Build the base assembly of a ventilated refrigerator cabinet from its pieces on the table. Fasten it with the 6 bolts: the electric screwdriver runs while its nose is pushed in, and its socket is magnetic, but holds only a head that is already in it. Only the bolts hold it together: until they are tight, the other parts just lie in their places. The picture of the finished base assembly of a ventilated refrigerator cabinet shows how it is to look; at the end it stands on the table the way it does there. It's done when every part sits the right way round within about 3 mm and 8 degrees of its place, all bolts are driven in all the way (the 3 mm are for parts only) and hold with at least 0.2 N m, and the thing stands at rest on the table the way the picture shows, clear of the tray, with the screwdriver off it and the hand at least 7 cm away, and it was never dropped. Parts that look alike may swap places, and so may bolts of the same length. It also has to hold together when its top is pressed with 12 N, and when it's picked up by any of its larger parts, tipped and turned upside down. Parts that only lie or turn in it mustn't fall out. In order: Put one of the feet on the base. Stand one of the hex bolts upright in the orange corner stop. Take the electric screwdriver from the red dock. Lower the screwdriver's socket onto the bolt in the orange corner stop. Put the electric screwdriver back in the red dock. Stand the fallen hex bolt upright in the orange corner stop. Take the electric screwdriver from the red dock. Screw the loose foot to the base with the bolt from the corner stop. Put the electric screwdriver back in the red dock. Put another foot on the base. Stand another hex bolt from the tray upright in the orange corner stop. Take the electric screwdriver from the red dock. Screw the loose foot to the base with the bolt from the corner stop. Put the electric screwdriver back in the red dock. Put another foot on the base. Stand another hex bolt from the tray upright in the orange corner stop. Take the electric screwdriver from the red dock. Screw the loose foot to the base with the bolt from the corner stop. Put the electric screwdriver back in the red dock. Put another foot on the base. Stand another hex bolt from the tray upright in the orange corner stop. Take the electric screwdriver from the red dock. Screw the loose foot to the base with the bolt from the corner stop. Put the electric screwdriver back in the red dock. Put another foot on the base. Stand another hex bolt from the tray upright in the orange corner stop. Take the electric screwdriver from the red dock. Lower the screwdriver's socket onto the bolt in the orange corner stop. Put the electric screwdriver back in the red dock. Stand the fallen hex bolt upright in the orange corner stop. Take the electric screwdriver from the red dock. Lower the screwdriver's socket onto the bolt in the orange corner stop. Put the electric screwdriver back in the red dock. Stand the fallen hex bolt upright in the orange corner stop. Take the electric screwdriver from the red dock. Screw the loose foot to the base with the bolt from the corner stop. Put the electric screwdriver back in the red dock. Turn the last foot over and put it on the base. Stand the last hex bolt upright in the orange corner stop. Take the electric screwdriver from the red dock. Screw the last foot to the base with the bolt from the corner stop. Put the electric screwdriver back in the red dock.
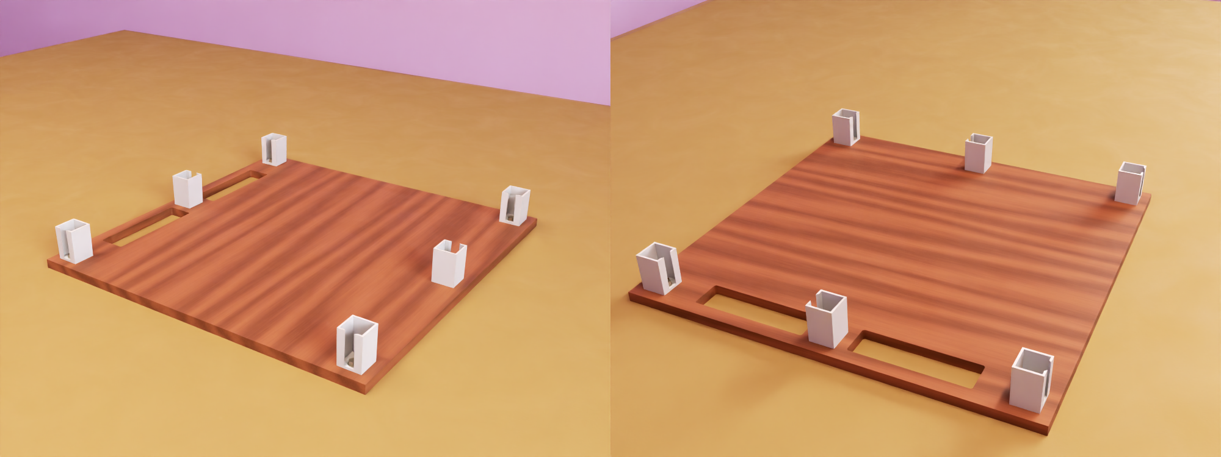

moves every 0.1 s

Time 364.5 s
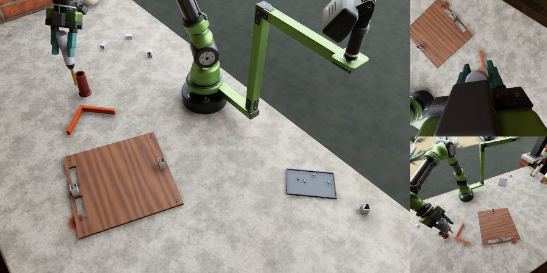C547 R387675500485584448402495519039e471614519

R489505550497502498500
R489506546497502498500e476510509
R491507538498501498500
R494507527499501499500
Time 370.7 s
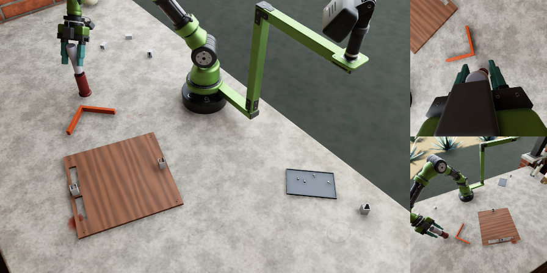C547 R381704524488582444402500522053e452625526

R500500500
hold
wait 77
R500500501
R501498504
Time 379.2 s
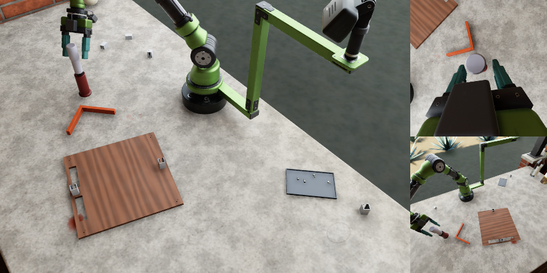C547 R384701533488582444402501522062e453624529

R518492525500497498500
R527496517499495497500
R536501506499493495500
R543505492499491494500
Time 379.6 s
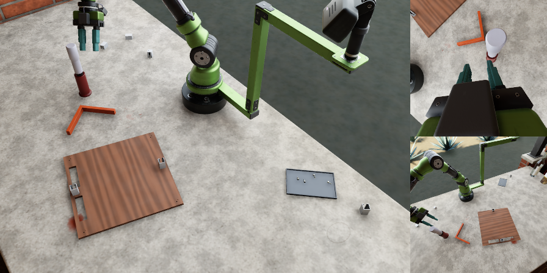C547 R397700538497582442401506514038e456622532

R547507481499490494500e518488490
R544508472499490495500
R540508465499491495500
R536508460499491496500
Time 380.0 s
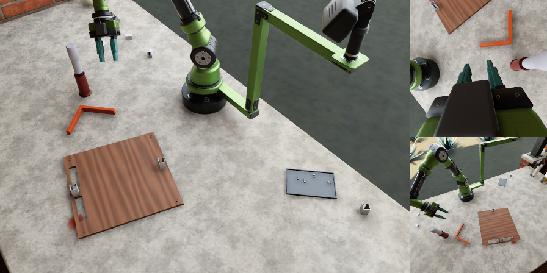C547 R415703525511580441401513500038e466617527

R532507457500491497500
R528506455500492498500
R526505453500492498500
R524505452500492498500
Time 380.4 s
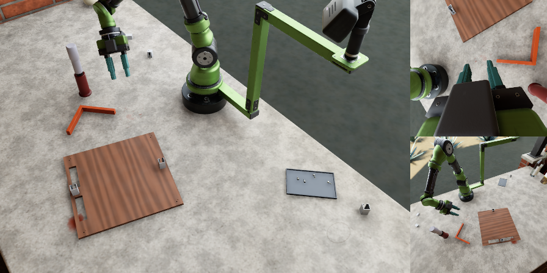C547 R428706505520580444402516487038e475613523

R523505452500493499500
R523505452499493499500
R522505452499493499500
R522505452500493500500
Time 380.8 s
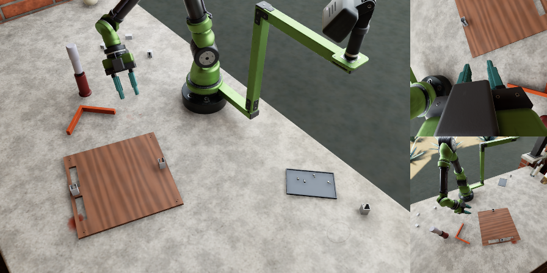C547 R437708484527579446404517477038e480612519

R523504452500493500500
R523504452500492500500
R524504453499492500500
R524504454499493501500
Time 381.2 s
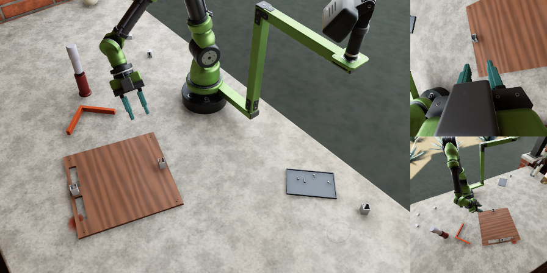C547 R448710463533579449408517466038e481612515

R525504454500493501500
R527504454500492501500
R528504455499492500500
R529504456499492501500
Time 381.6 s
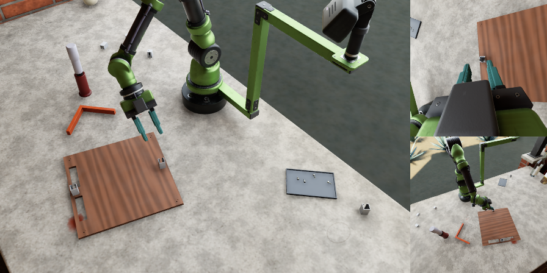C547 R460712444538580454412516455038e480613510

R530504458499491501500
R531504458499491501500
R533504459499491501500
R536504461499491501500
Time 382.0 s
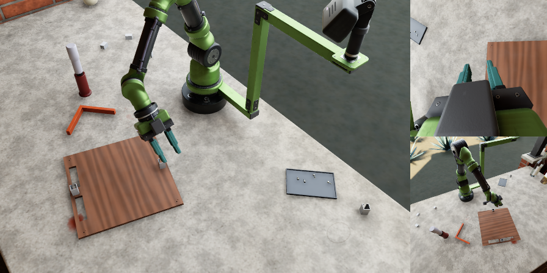C547 R475714426543580459419514443038e477615501

R538504463499491501500
R539504466498491501500
R541504469498490501500
R544505471499490501500
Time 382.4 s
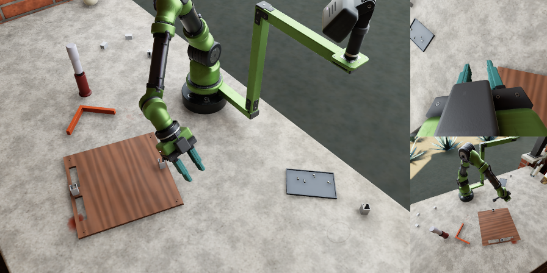C547 R493716411548580464428512431038e477619491

R546505473499490501500e509510475
R547504476498490501500
R548504479498490500500
R549505481498490500500
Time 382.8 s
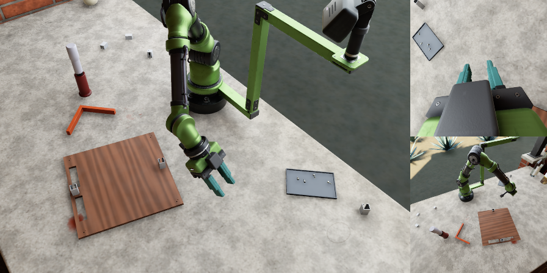C547 R514718401552580470440510421038e481624480

R550505483498490501500
R552505486498490500500
R552505489498490500500
R552505491498490500500
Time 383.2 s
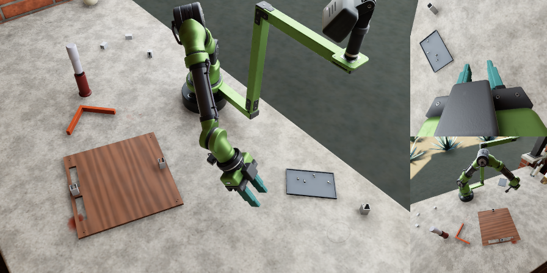C547 R537720395556580477453508412038e487629471

R553505493498490500500
R554505496498490500500
R554505498498490500500e527513487
R553505500498490499500
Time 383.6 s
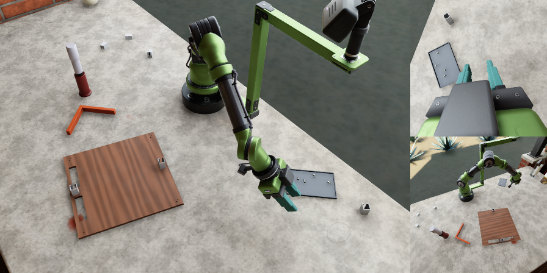C547 R561723394559579484467505406038e498635464

R553505501498491499500e519518486
R553505502497491499500e514521484
R553506503497490499500e514524484
R553506505498490499500e516526485
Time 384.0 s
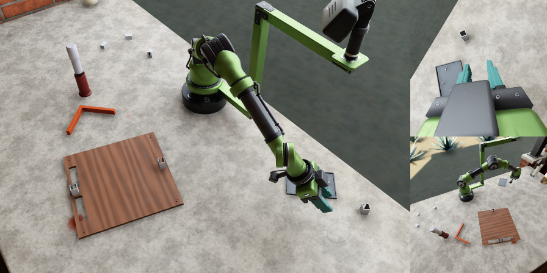C547 R584725395562578490482503402038e506645457

R552506506498491499500e518528486
R548508505498492499500e519530487
R543510505498493499500e519531489
R534512504498495499500e513530491
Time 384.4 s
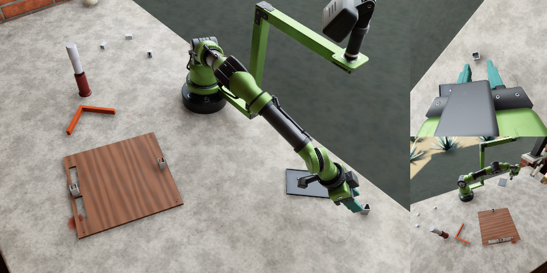C547 R604729397564577496493500400038e514658452

R524512503499497499500e507527491
R512510501499498499500
R505507500
hold
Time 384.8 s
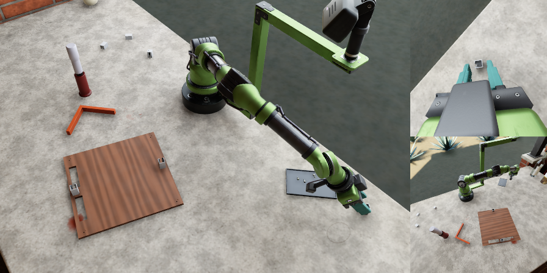C547 R609733398564576497496499400038e517666449

R500501499
hold
hold
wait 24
R501502500e498504498
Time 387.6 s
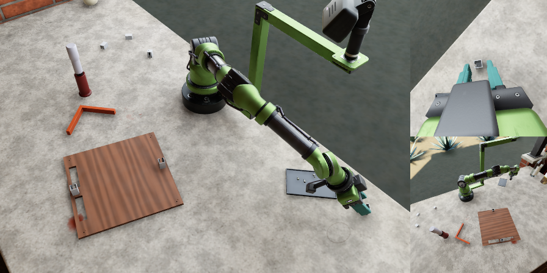C547 R609733398564576497496499400038e517666449

R501504500
R502507500
R503509501e501509498
R504511501
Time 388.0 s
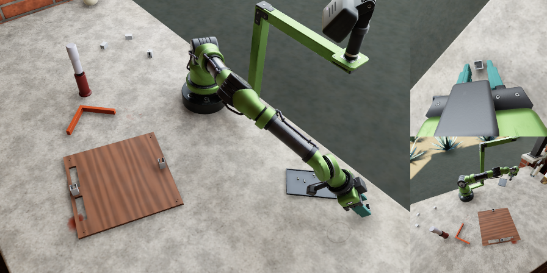C547 R610736398564576497496499400038e517669448

R504510500e500512497
R503508500
R501505499
R501502500
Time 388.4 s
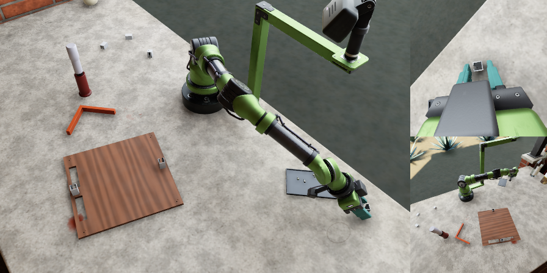C547 R611739398565576497496499400038e517673448

hold
R500500500500500500462
hold
hold
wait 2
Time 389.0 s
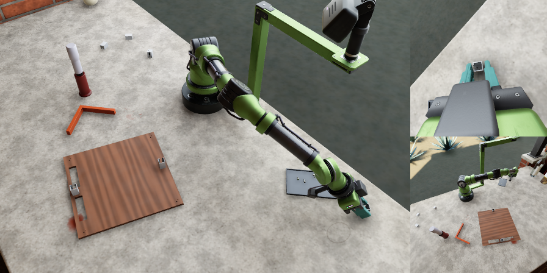C547 R612739398565576497496499400021e517673448

hold
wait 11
R500499500
R500496500e497500499
R497492499500502500500
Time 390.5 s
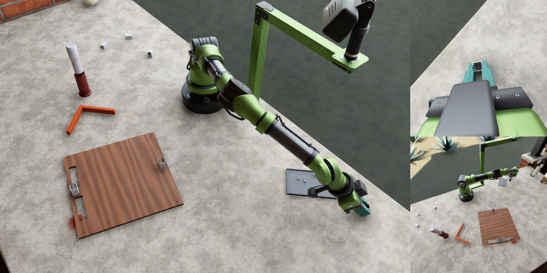C547 R612738398565576497496499400018e517673448

R490489496501505501500e490491499
R482486493501509503500
R473486491502514504500
R464486489503519504500
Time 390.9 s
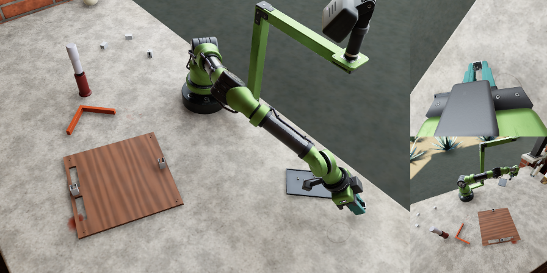C547 R604733395561579489482500402018e511665448

R457487488503523504500
R453488488503524504500
R452490489503525504500
R452491490503525503500
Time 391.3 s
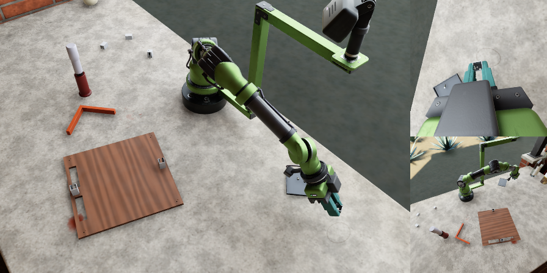C547 R584728390550582473449503414018e504649454

R452491492503525503500
R452491494503525503500
R453492495503526503500
R452494496503526502500e501479519
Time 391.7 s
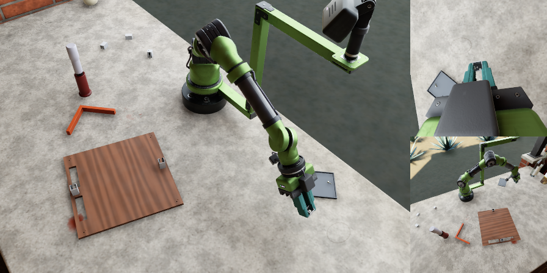C547 R563724387534585460420503440018e503636464

R453495498502526502500e498483516
R453496500502525502500e497486515
R454498502501525502500e497488513
R454499503501526502500e496490511
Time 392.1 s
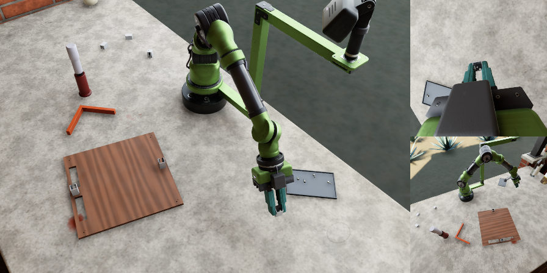C547 R543722387515587453403503474018e501629470

R454500503501526502500e497492509
R455500504500526502500e497494507
R456502507500526503500e497495506
R457502508500526502500
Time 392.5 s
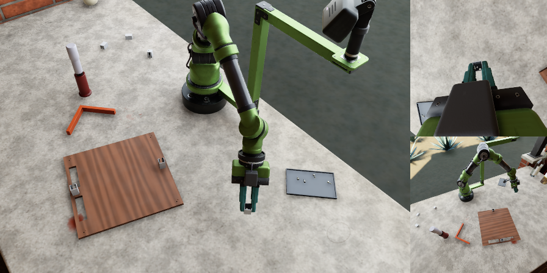C547 R523722389494587452401500513018e500626474

R457503509499526502500e499497504
R458504511498525503500
R458504513497525503500e497499501
R460505514497525503500
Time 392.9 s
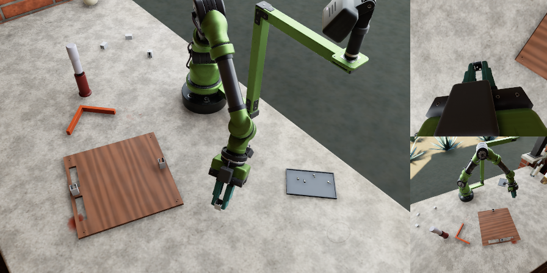C547 R504724394473585456413498549018e499625475

R461506515497526503500e497501498
R463506516497525503500
R464506518496525504500e499503496
R466508519495524505500
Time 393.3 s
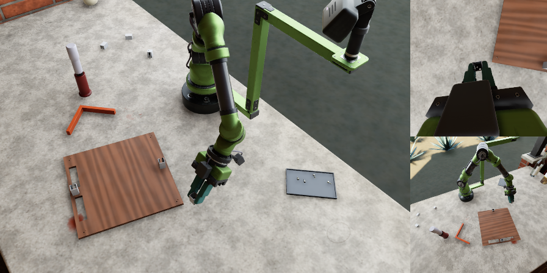C547 R487727401454582466438498578018e499626474

R470510517495521504500
R476512514496517503500e497507491
R483513511498512503500
R490512507499508502500
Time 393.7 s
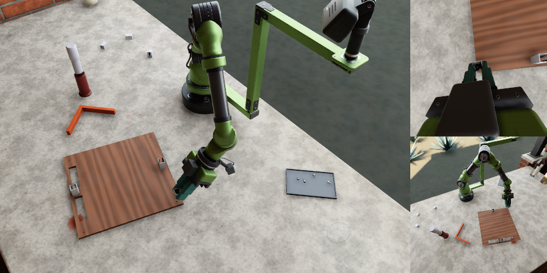C547 R477732407442577475460500592018e498629471

R496510503e498506493
R499507500
hold
hold
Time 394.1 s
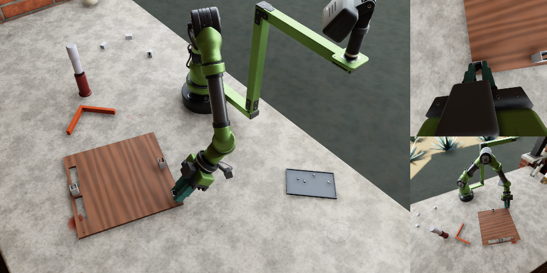C547 R475735408440577477463500593018e498631469

hold
hold
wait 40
R500502500500500499500
R500503500500500498500
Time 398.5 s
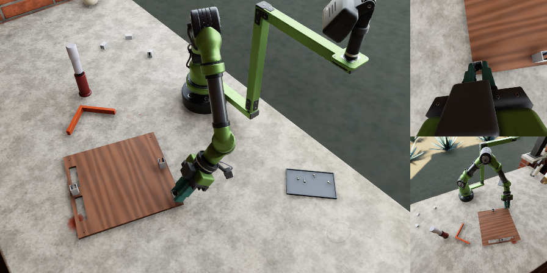C547 R476735407441577476463500593018e498631469

R500504500501501497500
R501505501501501497500
R500505501501500498500
R500504500
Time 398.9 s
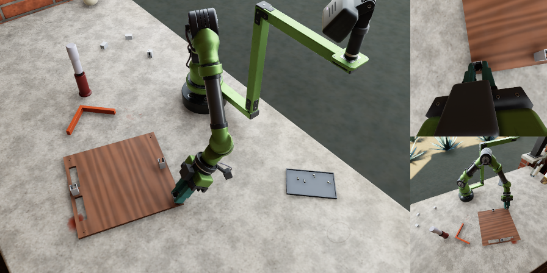C547 R476737408444580478464500593018e496631468

R500502500
R500501500
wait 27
R500500500500500500516
hold
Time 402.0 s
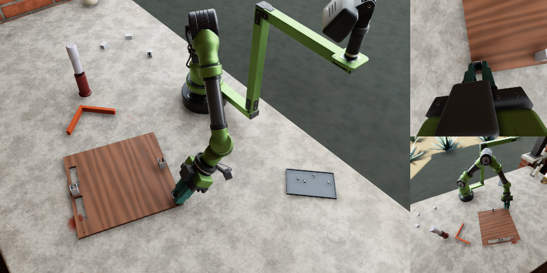C547 R476738408444580478464500593018e496631468

hold
hold
hold
hold
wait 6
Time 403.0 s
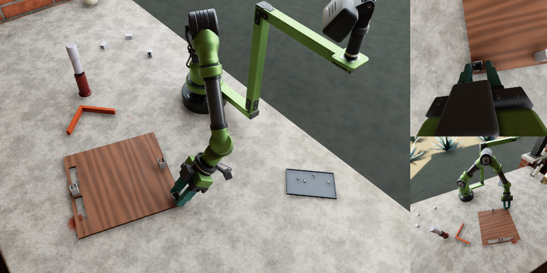C547 R476738408444580478464500593034e496631468

hold
hold
hold
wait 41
R501497501
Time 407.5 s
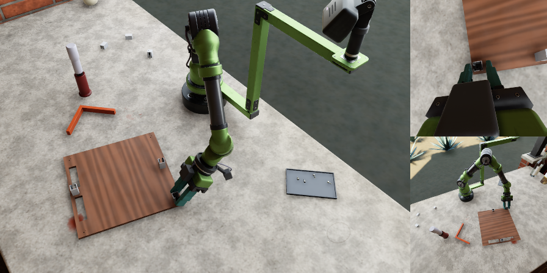C547 R476738408444580478464500593034e496631468

R503492501
R505486501
R508481501501499499490
R515480502503496499500
